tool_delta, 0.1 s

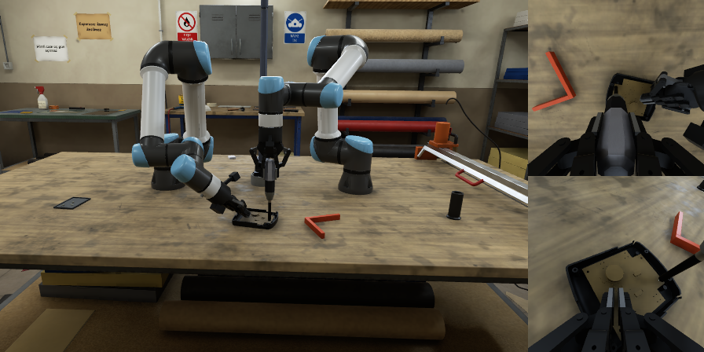R -66 462 1146, 63 67 39, 66 -21 -72, 5. L 22 310 1116, 0 100 1, -100 0 4, 31. Camera 1260, 0 28 96, 100 -1 0

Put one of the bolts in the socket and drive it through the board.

R498499503500499500503 L500500506499500500490
